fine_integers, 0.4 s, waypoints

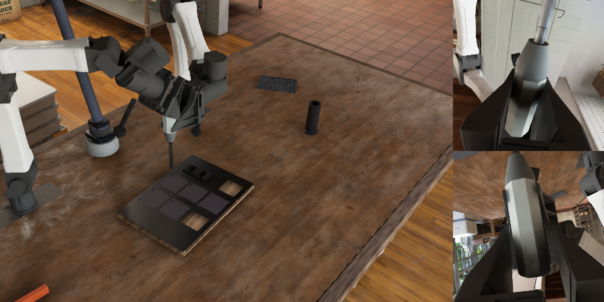R 280 29 239, 1 78 -62, -100 1 0, 50. L 280 29 197, -1 -100 -2, 100 -1 0, 34. Camera 1034 -653 883, -51 62 -60, 75 66 4
28013,2856,23913,-16746,16906,8124,5043,28007,2872,19714,12305,12234,-12076,3378

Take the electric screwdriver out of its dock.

28060,2963,24305,-16664,16754,8159,2394,27993,2893,19344,12303,12383,-12133,2372
